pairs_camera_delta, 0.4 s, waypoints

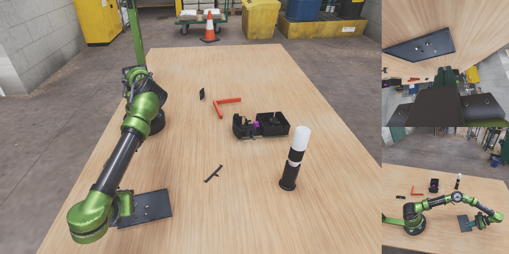R -180 182 622, -2 9 100, -100 8 -3, 6. Camera 579, -5 -80 -60

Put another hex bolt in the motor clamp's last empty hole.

position x=+124 y=-66 z=+26 rotation rx=-0.1 ry=+1.5 rz=+1.1 grip=-6
